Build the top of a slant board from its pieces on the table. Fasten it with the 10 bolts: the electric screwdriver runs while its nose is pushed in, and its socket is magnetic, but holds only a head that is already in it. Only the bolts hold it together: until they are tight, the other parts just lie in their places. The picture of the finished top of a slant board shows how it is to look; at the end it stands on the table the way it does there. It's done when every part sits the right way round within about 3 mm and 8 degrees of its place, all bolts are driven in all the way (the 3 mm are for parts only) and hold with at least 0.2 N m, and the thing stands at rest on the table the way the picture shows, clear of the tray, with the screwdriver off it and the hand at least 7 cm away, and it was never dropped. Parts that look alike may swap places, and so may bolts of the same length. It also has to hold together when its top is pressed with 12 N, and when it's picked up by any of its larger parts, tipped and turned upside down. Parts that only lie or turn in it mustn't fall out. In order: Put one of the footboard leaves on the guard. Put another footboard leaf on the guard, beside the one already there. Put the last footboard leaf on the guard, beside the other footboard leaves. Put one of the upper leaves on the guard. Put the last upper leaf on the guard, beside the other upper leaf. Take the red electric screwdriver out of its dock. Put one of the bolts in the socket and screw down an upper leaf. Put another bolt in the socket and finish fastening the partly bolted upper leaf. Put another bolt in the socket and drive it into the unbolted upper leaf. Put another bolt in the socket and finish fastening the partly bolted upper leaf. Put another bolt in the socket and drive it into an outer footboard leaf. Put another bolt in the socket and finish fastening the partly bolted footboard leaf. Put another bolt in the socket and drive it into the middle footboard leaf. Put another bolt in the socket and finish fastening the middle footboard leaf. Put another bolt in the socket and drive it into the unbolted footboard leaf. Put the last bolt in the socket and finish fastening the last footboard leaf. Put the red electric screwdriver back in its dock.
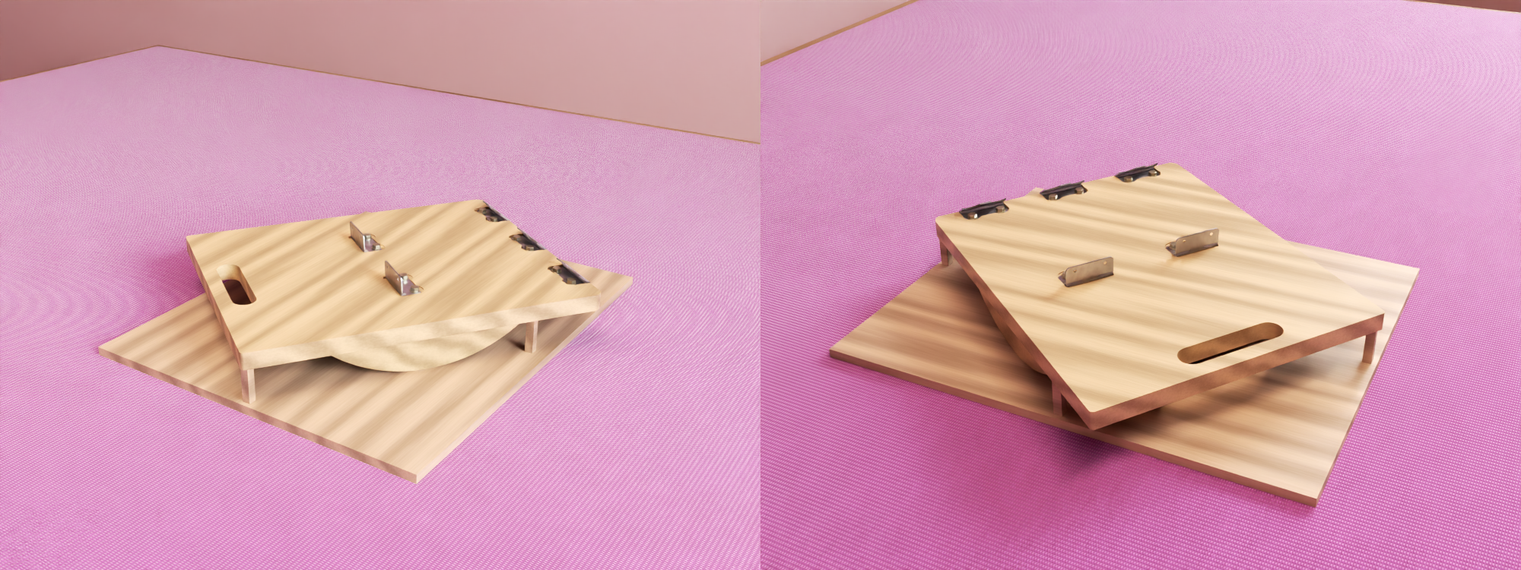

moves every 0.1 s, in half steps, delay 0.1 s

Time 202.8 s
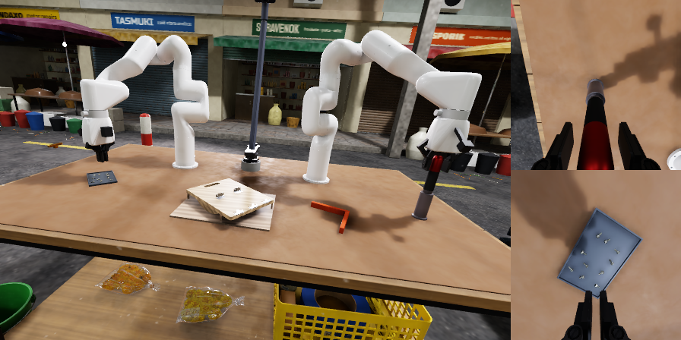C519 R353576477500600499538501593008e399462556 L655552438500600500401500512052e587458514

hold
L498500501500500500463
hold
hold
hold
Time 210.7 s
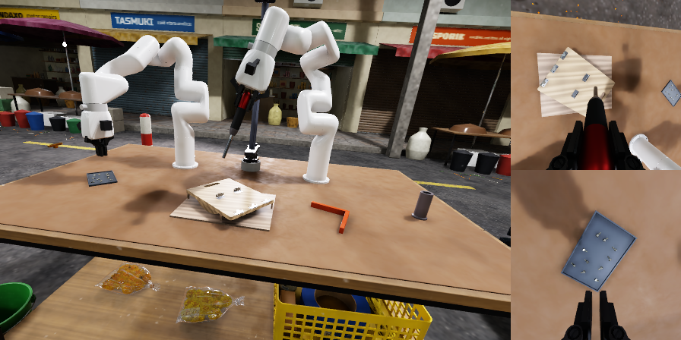C519 R353570477500600499538501593008e400463561 L489514445468594485406470516030e565464545

L410524556497500507500e490508515
L414524559495500508500
L426524552
L437522547496502505500
L456514531
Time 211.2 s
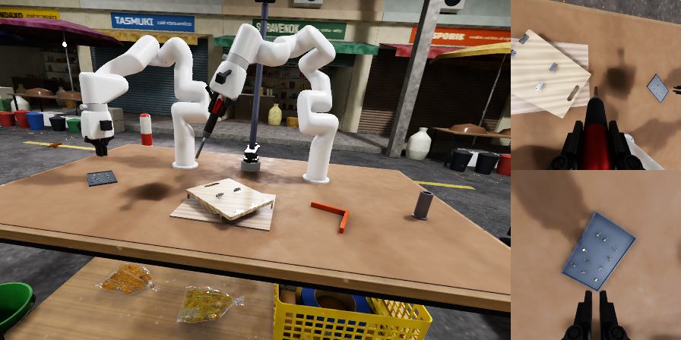C519 R353570477500600499538501593008e400463561 L466521461464592483407467517030e563465547

L471508522500500504500
L486502508
hold
hold
L500498500498500501500
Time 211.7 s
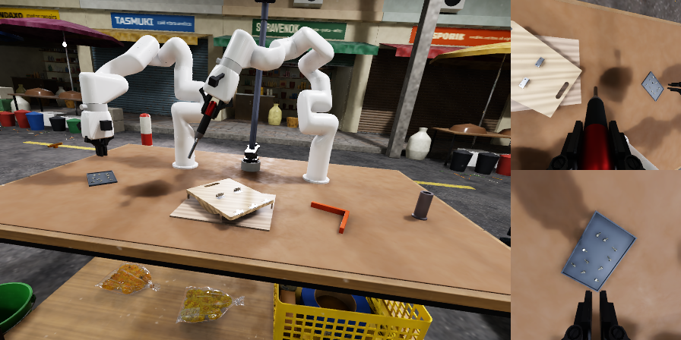C519 R353570477500600499538501593008e400463561 L461523465462591483408465517030e562466548

hold
hold
hold
hold
R497498499501496502500
R496496500501492502500
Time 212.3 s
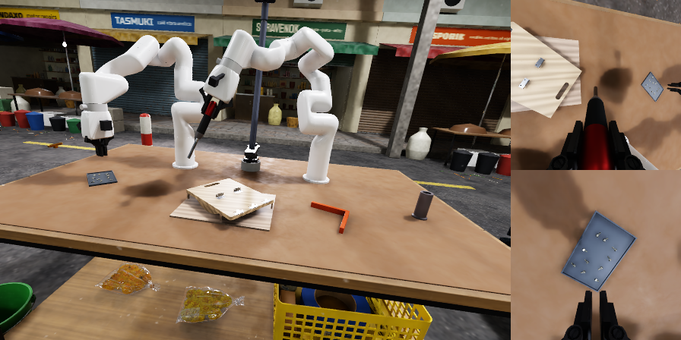C519 R353570477500600499537501593008e400463561 L461523465461591482408464518030e562466548

R492492502501486502500e504498500
R490490506502482503500e512496497
R488488507502476503500e517494494
R485488509503470505500e521492492
R482486509503464505500e523492488
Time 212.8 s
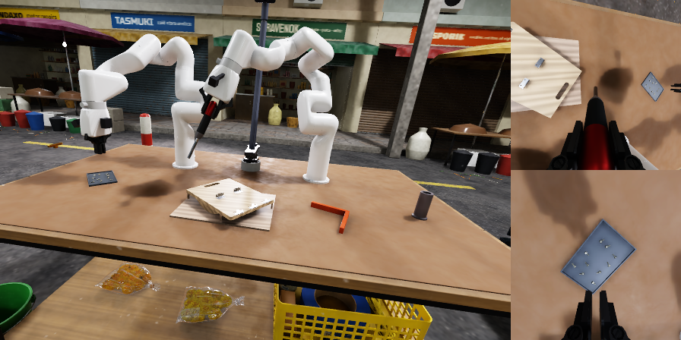C519 R350568478497600500521500598008e402462561 L461523465462591482408464518030e562466548

R483486510506460506500e524492486
R481486511508458505500e525492483
R482488513509452504500e525492480
R483490515511450503500e524492478
R485492514512448500500e522492475
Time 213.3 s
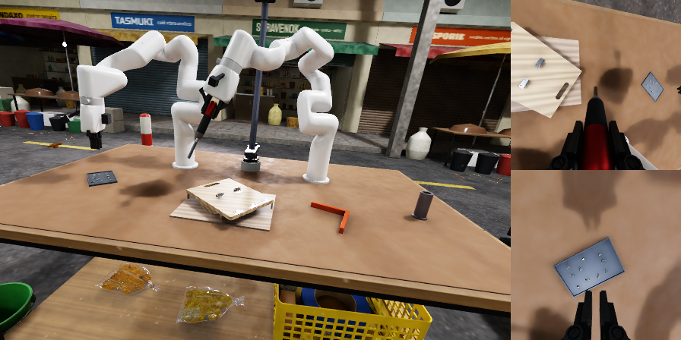C519 R345564481492600504479494598008e409460557 L461523465462591482408464518030e562466548

R487494513513446499500e521492473
R485496514513444499500e520494471
R488500514514442496500e516494469
R489504513514442492500e512496469
R493508511514442492500e507496470
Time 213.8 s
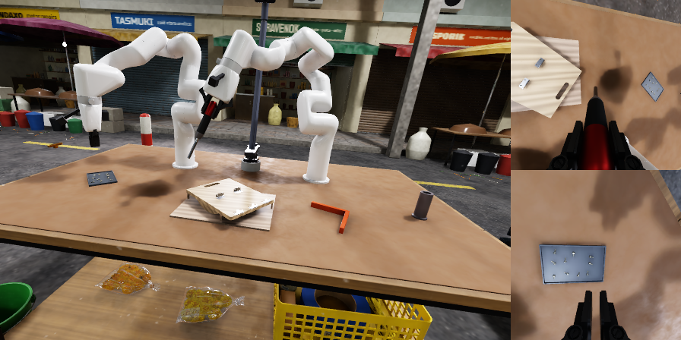C519 R342563485491599512433485573008e414458550 L461523465462591482408464518030e562466548

R494510513513444490500e506496471
R496510512512446488500e504498472
R495510510512452488500
R498512508509456488500e497500476
R500514507506458487500
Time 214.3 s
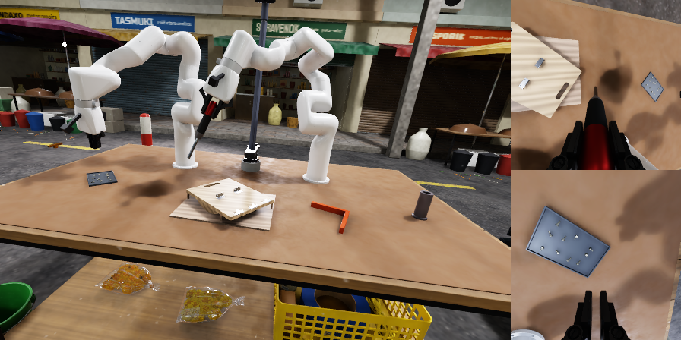C519 R340565488493598518407487533008e415458542 L461523465461591482408464518030e562466548

R499512505505462490500
R499510505505468490500e497500483
R500508504504472491500
R502508503502478492500
R501506502501484495500
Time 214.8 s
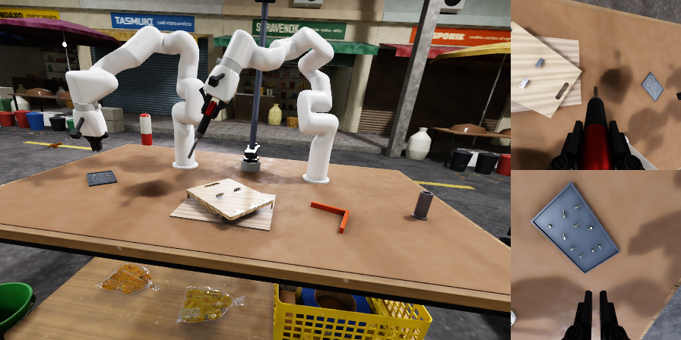C519 R341569490497598521400498498008e414458538 L461523465461591482408464518030e562466548

R500504500501490497500
hold
hold
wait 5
R498506501
R498516501
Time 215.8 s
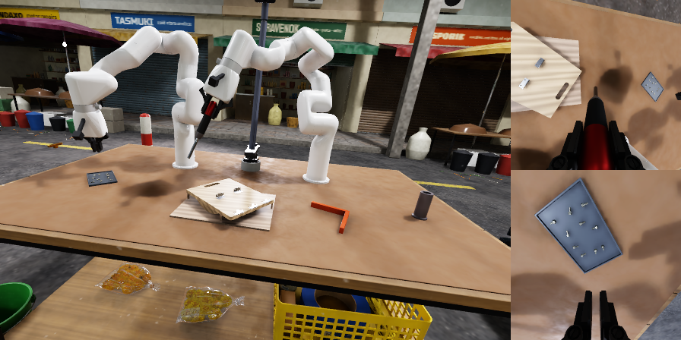C519 R341570490498598521400500492008e413458537 L461523465461591482408464518030e562466548

R501534502501500497500
R500550500
R500564500
R500568500
R503564501
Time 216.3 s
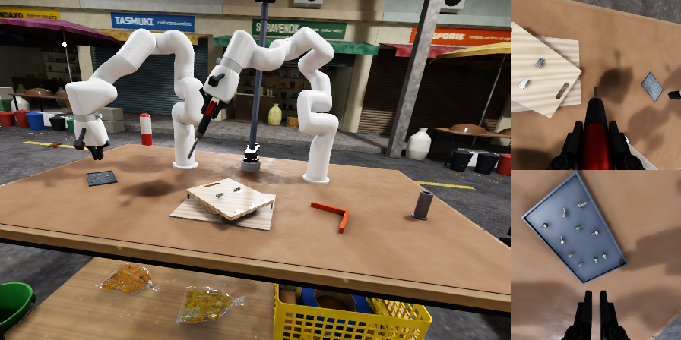C519 R340580490499598521400501491008e408459532 L461523465461591482408464518030e562466548

R500550500
R499532498
R503522501
R500508500
hold
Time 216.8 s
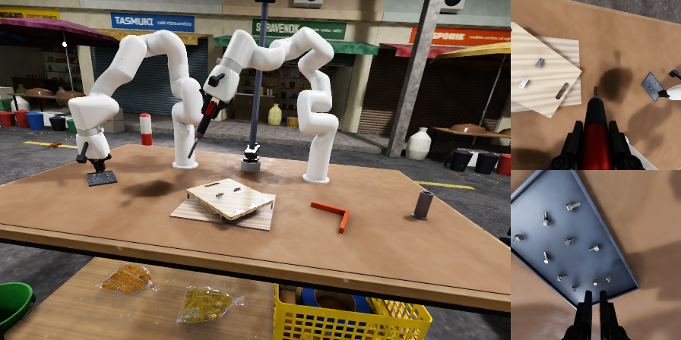C519 R340592490499598521400501492008e401461526 L461523465461591482408464518030e562466548

R500500500
hold
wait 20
R500500500498498501500
R501502502493496500500
R499504503487496498500
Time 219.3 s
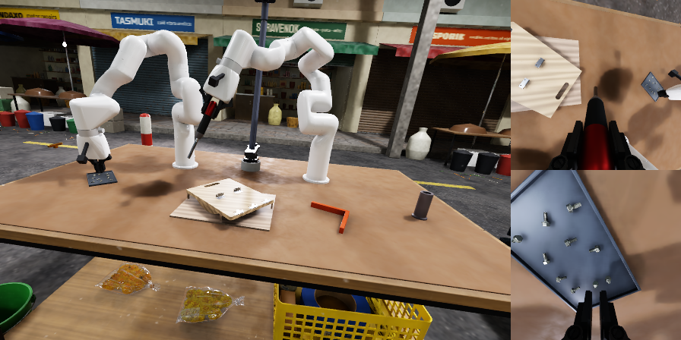C519 R341592490498598520400500490009e401461526 L461523465461591482408464518030e562466548

R499508503490498499500
R501510502
R502510499
R500506500
R500504500
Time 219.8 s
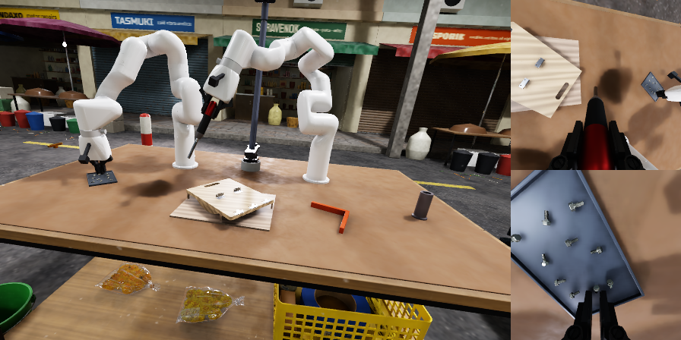C519 R341594490499599515401501489008e401461527 L461523465461591482408464518030e562466548

hold
R500502500
R500502500500500500495
hold
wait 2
R500496500
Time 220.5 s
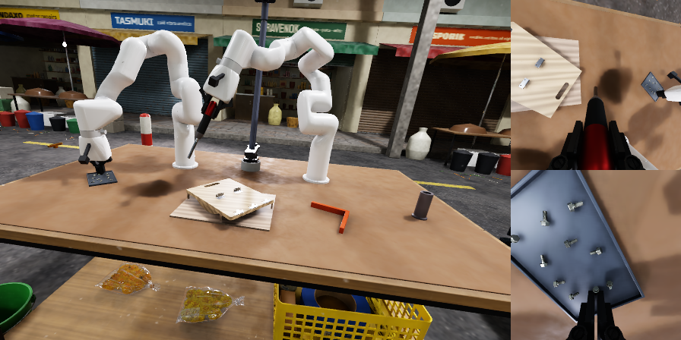C519 R341595490499599515401500489002e400461526 L461523465461591482408464518030e562466548

hold
R499502498
R500506500
hold
hold
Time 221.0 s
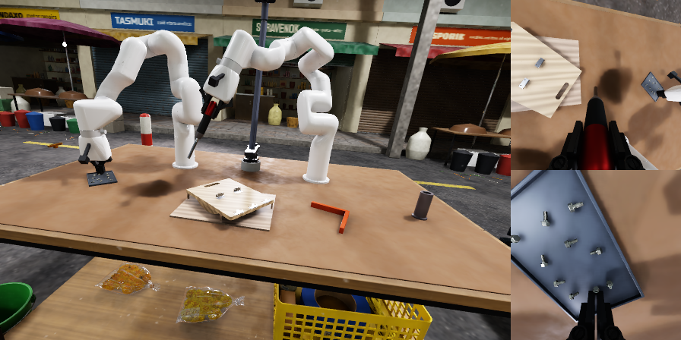C519 R341595490499599515401500489002e400461526 L461523465461591482408464518030e562466548

hold
hold
hold
hold
hold
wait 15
